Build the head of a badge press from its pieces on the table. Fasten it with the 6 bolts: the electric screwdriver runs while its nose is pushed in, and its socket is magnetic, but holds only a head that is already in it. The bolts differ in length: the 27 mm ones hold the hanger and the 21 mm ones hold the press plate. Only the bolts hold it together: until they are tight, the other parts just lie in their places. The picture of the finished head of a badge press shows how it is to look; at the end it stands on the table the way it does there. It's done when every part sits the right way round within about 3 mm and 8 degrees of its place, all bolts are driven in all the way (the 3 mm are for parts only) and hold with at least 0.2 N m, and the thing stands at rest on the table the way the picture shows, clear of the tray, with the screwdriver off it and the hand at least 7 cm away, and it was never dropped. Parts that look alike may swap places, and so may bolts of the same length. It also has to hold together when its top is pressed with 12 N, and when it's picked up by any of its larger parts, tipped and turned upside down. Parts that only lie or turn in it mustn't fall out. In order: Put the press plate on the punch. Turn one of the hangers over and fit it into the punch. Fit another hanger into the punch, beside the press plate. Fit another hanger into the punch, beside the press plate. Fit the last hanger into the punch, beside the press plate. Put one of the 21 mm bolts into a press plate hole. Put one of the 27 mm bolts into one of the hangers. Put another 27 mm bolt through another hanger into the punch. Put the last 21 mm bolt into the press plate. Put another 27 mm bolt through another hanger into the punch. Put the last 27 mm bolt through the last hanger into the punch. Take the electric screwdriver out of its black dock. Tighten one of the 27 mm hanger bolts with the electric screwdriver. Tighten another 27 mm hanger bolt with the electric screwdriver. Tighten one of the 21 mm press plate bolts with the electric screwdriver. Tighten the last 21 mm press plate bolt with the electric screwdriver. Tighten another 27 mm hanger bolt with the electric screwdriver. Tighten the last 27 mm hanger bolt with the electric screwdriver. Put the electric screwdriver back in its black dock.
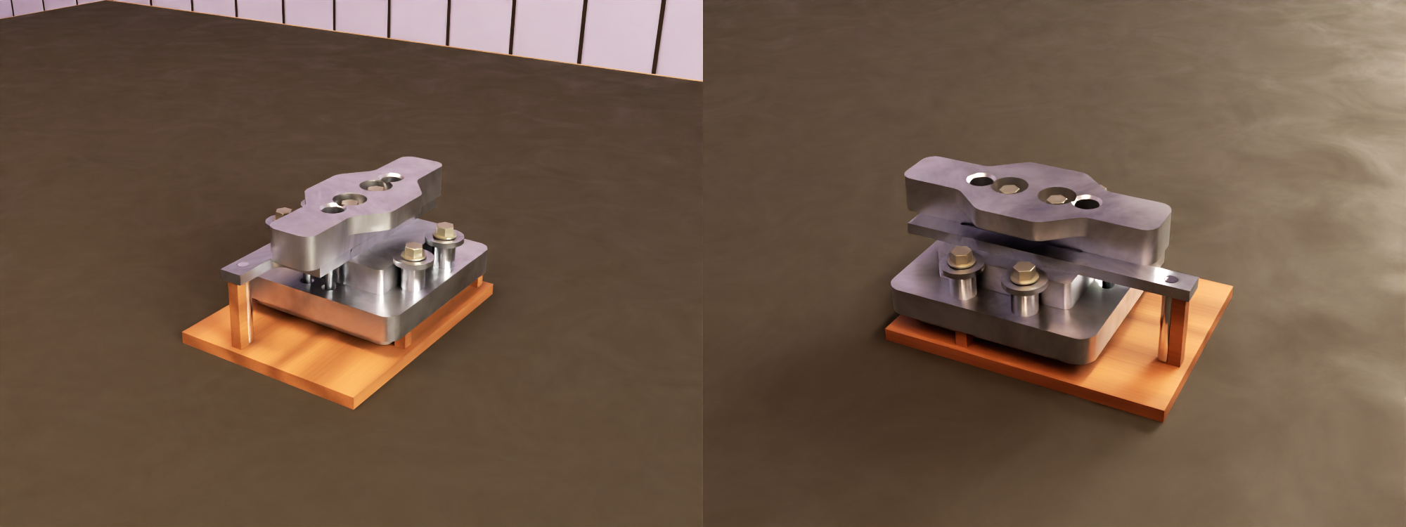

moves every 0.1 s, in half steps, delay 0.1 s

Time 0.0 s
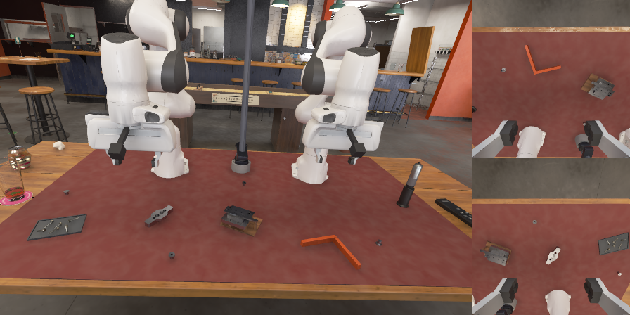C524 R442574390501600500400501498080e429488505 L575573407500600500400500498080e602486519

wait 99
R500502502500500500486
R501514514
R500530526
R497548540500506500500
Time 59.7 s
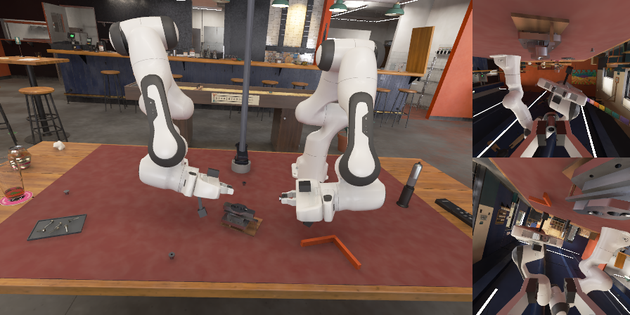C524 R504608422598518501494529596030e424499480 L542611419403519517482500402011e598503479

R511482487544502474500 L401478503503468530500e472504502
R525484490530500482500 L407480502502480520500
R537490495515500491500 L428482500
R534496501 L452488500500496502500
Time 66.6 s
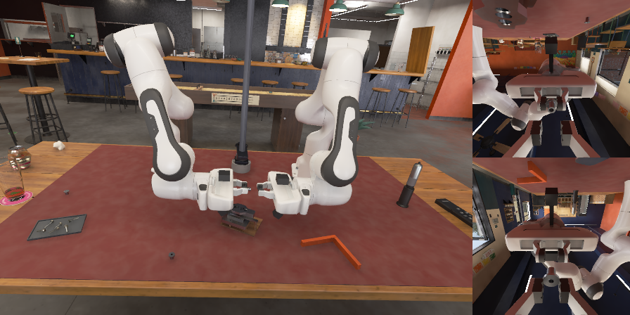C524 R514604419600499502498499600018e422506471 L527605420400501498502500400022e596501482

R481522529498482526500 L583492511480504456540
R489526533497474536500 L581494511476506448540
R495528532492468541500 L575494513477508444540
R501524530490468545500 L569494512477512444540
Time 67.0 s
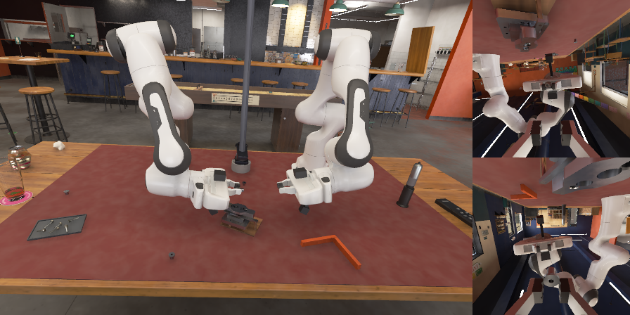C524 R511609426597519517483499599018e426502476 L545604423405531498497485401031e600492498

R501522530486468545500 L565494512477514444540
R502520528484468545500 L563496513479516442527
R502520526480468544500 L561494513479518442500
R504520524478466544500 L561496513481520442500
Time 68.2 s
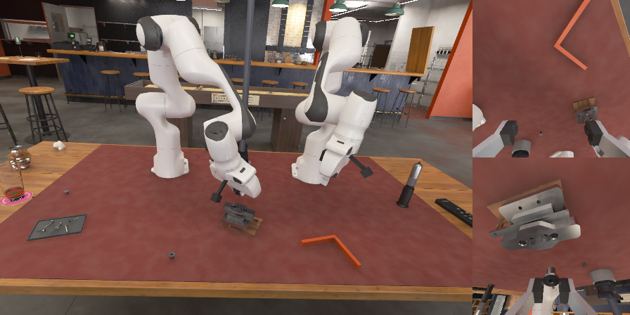C524 R511623441524592530423500564018e443495491 L588600433490600500435494425080e605485531

R506530525460468525500 L541494510
R504536524464472519500 L520498504
R502540520475480512500
R503542512488490505500
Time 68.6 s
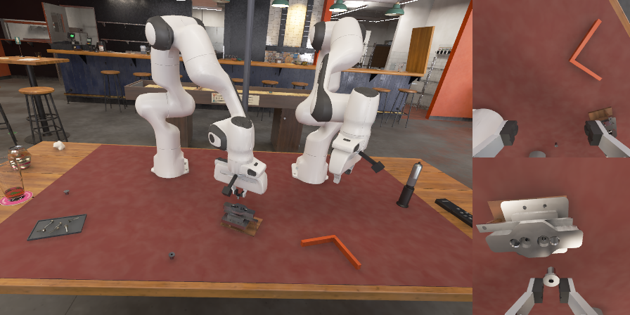C524 R511631447501600503410500543018e450495493 L598599435500600500431500428080e605485535

R502536504
hold
R500504500500498500500
hold
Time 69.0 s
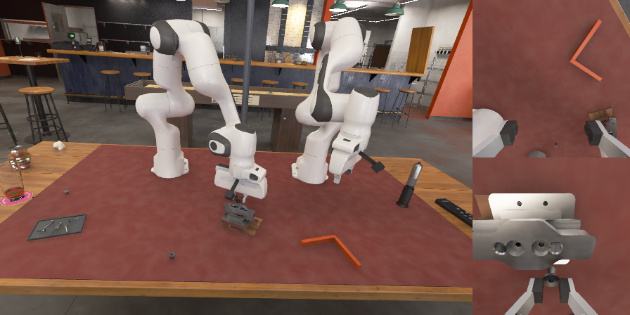C524 R512636448500600500409500540018e452498490 L598599435500600500431500427080e605485535

hold
hold
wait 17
R502506496
R503512494
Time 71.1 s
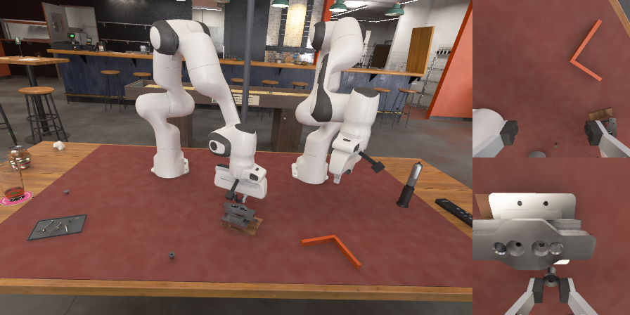C524 R512637447500600500408500540018e452498490 L598599435500600500431500427080e605485535

R503516494500502500500
R502516498
R500514500
R500510498
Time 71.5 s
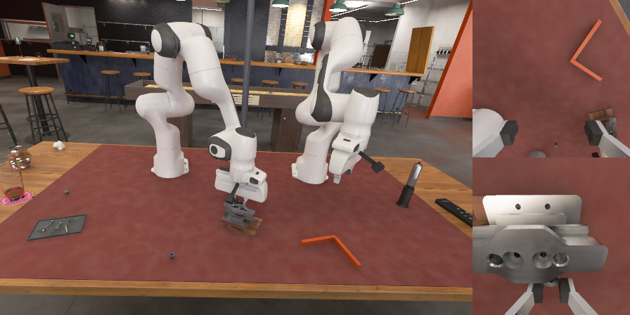C524 R512640447500600500409500540018e454500488 L598599435500600500431500428080e605485535

R500508498
R500506500
R500504500
hold
hold
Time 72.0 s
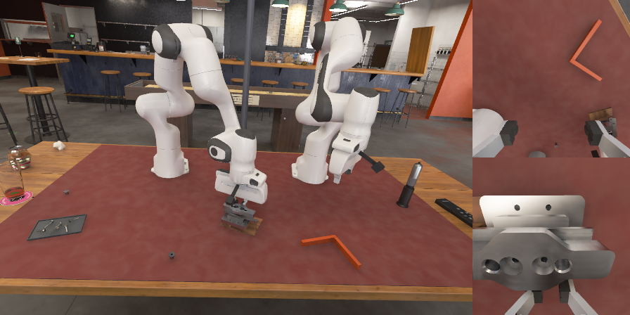C524 R512641446500600500409500541018e455500487 L598599435500600500431500428080e605485535

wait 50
R498504500500500500515
R498504500500500500507
hold
hold
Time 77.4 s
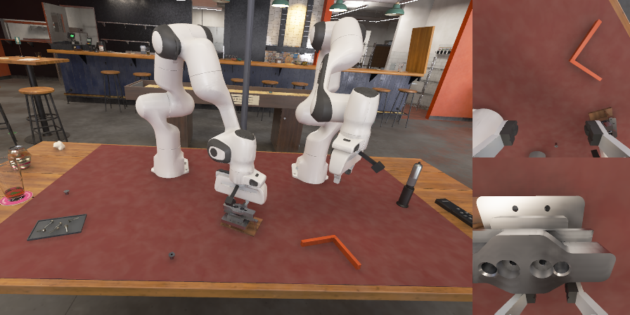C524 R512642446500600500409500541032e455501487 L598599435500600500431500427080e605485535

hold
hold
R500498500 L496498500500500500460
R500490502 L482498498500500500460
R500478502 L462496499500502500460
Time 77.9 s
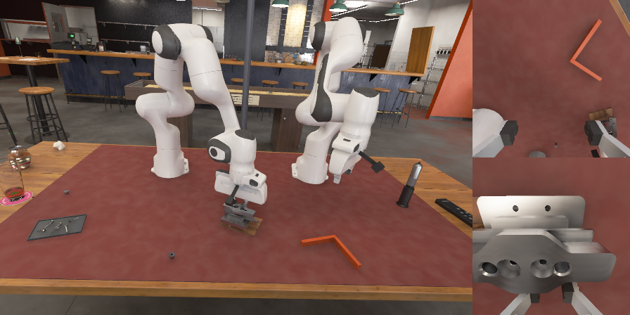C524 R512641446500600500409500541025e455501487 L597599435500600500431500427080e605485535

R494466497 L438494503500506500460
R483462486 L419494509500510500500
R461464466 L408496518500520500500
R436470450500498500505 L403500528500528500500
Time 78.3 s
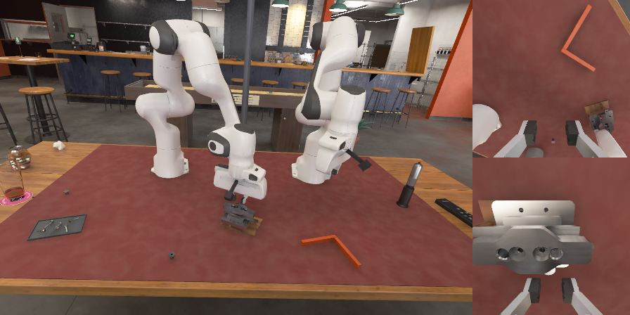C524 R510634445500600500408500540025e449496492 L583598436500600500427500431030e604485536

R418478445500488500500 L401504536500534500500
R412484448502478500500 L404508540500536502500
R406488450502470502500 L410514546500538502500
R404492453500464502500 L413518553500540502500
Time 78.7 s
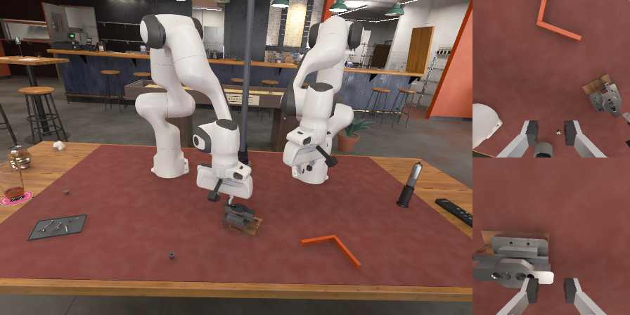C524 R492630433500600500404500529030e441493493 L562599444500600500412500452030e603486536

R399494459500460500500 L417522557500542500500
R399492463500458500500 L421522557502544500500
R396492469498456500500 L426526564502544502500
R394494477500454502500 L432530566500544502500
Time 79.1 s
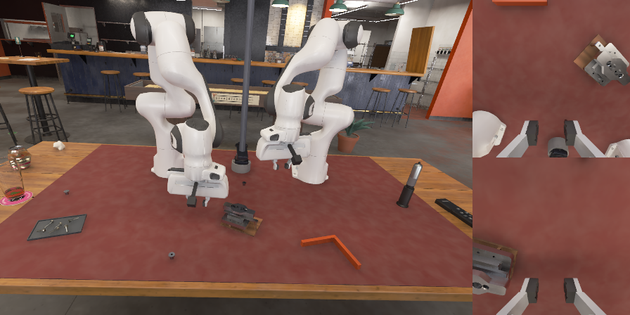C524 R470628425501600500400501498030e434492494 L544604456501600500402501482030e601486535

R391492481500452502500 L436534571500544500500
R391494485500452502500 L437538573502542500500
R392498491500450500500 L445540576502540502500
R392500495500448500500 L453542576500540502500
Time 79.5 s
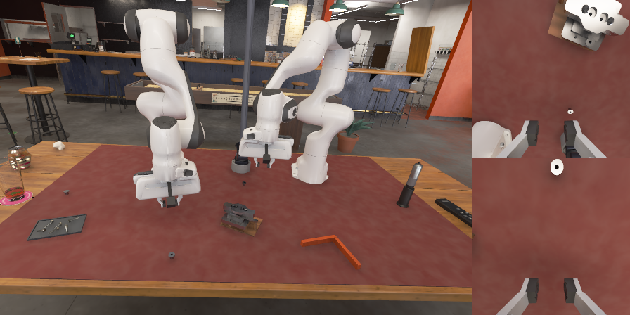C524 R450627421501600500406501467030e430491496 L532610470501600500400501510030e598486532

R392500499500448502500 L459548577500538502500
R391500503498446502500 L463556579500534500500
R393498507498446502500 L467562579500530500500
R395498511500446502500 L473564576500526502500
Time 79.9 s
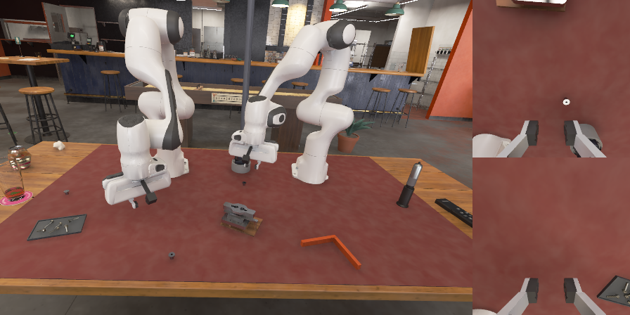C524 R424627421501600500430501428030e423490498 L522622488501600500408501540030e590487525

R396502513502448502500 L485566563502516502500
R394506517500448500500 L492566547
R394506523500448500500 L496558528
R395502529500448502500 L497544510
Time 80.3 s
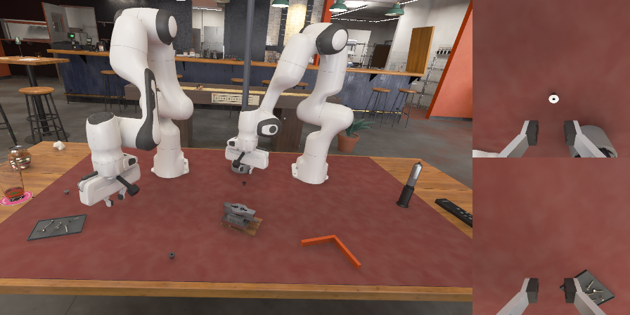C524 R404627423502600500460501408030e419490498 L519634500501600500412501548030e582490515

R399502533500448502500 L500522500
R400504538500450500500 L500508498
R402506542500454500500
R404508546500456502500
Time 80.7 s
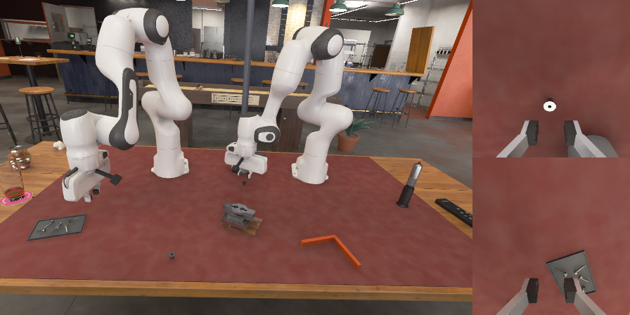C524 R382628430502600500498500400030e413491499 L518639501500600500412500548030e577493510

R407506550500456502500
R409504554500458502500
R411508558500462502500
R414512563502466500500
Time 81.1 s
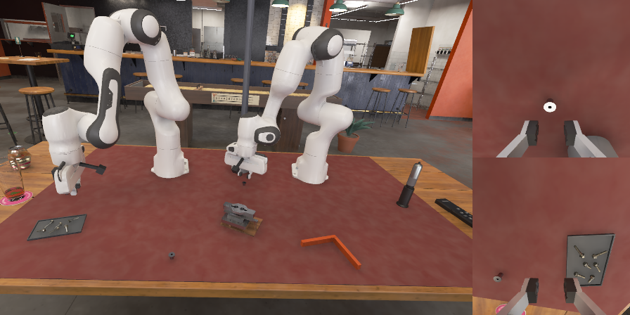C524 R359629442501600500535500406030e405492501 L518640501500600500412500548030e577494509

R418514567502472500500
R424514570500482502500e462508517
R438522567500492502500
R453528558
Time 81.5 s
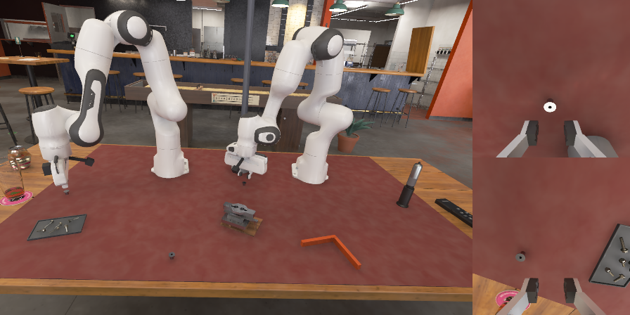C524 R342633457501600501552500414030e397494504 L518640501500600500412500548030e577494509

R473536536
R486536517
R498524504
hold
